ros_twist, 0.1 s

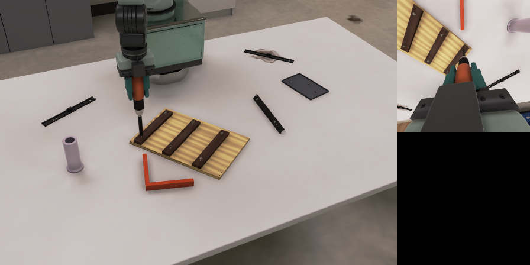R 365 -210 181, 1 1 -100, -10 -99 -1, 35. Camera 1382 -508 884, -70 34 -63, 42 91 2

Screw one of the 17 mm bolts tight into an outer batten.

twist: {linear: {x: 0.000, y: 0.000, z: 0.000}, angular: {x: 0.00, y: 0.00, z: 0.00}}
gripper: {position: 0.000}
